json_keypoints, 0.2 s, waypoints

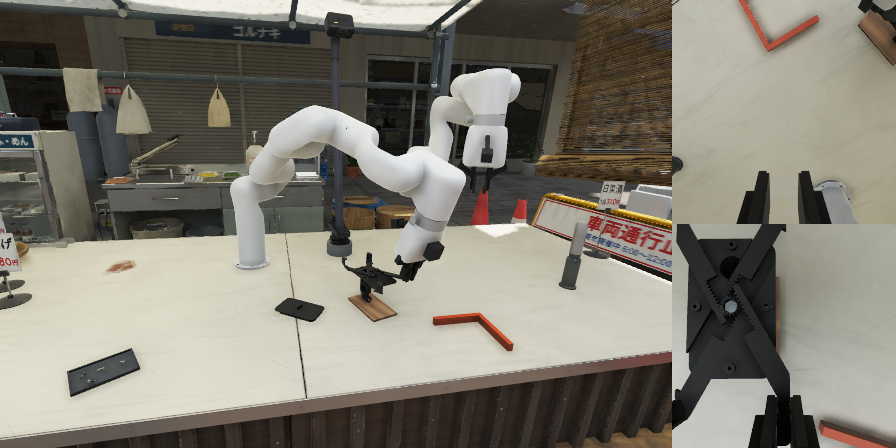R 486 81 139, -32 -10 -94, -30 95 0, 8. L 400 300 340, 0 -1 -100, -50 -87 0, 20. Camera 1206 -245 491, -94 18 -29, 18 98 2
{"right": {"points": [524.6, 93.1, 251.5, 489.8, 67.3, 138.7, 481.5, 94.2, 138.6]}, "left": {"points": [399.6, 300.7, 459.8, 390.0, 282.7, 339.9, 409.9, 317.4, 339.8]}}

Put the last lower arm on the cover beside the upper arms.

{"right": {"points": [523.7, 92.8, 248.5, 487.7, 70.9, 135.7, 481.7, 90.2, 135.6]}, "left": {"points": [399.6, 300.7, 459.9, 390.0, 282.7, 339.9, 409.9, 317.4, 339.8]}}
